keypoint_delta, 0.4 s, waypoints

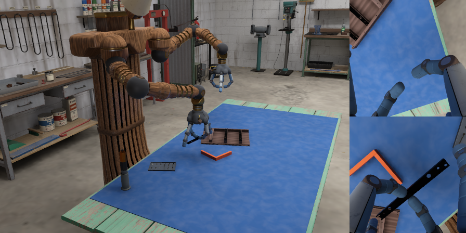R 114 755 1742, 0 100 0, -73 -1 69, 10, tips 0 -16 163, 122 0 174, 0 14 162, -122 0 173. L 323 596 2288, 0 100 0, -98 0 18, 28, tips 0 24 163, 146 0 157, 0 -24 163, -146 0 157. Base. Camera 866, -1 33 94, 100 3 0

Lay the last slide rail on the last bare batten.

R540510590495500510505500490t500502498i500500500m500496497r500500501 L500501501494501501503501499t500500500i499500500m500500500r500500501 B500500500
